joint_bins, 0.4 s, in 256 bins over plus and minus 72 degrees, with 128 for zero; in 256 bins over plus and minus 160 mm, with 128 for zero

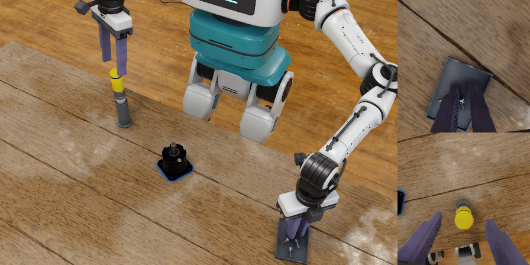R joints 100 45 -79 113 97 -104 91, 424 -188 240, 11 -4 -99, -37 -93 0, 70. L joints 71 54 -76 69 80 -84 61, 529 429 22, -1 0 -100, -73 69 0, 16. Torso joints 312. Base. Camera 1085 457 945, -58 -33 -74, -49 87 0

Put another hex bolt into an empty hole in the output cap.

128 128 128 128 128 128 128 140 128 126 128 126 128 128 128 32 128 128 128 128
